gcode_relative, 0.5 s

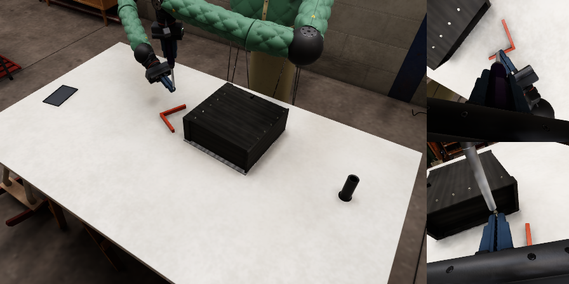R 659 -135 922, 24 88 -41, 96 -27 0, 2. L 660 -123 1093, 0 0 -100, 43 -90 0, 27. Base. Camera 1524 628 1758, -59 -38 -71, -54 84 0

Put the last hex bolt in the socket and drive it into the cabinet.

T1 G91 G1 X0.0 Y0.0 Z0.0 A0.0 B0.0 C0.0 S0.5
T2 G91 G1 X1.5 Y-0.7 Z-7.6 A0.0 B0.0 C0.0 S17.5
